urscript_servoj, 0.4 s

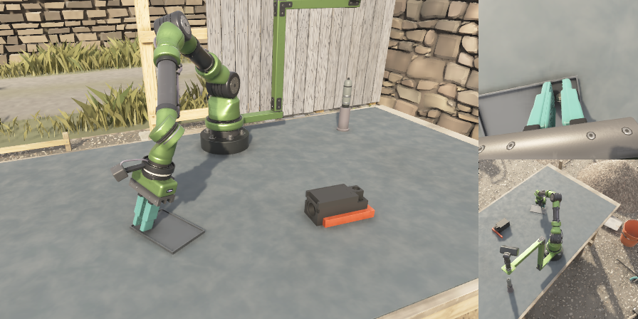R joints 51 48 27 87 -66 59 -137, 398 -339 24, -4 -33 -94, -86 -48 20, 15. Camera 1104 -386 493, -84 33 -43, 37 93 -1
servoj([0.8980, 0.8350, 0.4673, 1.5236, -1.1534, 1.0291, -2.3869])
rq_move(215)

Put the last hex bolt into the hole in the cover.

servoj([0.9003, 0.8248, 0.4705, 1.5225, -1.1475, 1.0394, -2.3989])
rq_move(255)
